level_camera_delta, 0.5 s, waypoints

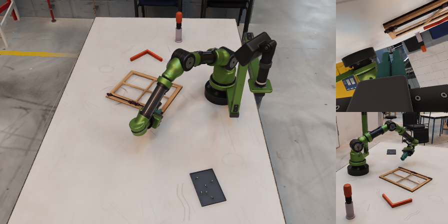R -51 968 1017, 30 44 85, -87 -23 43, 6. Camera 1043, 0 69 72, 100 1 0

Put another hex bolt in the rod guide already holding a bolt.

R463520565506503469494
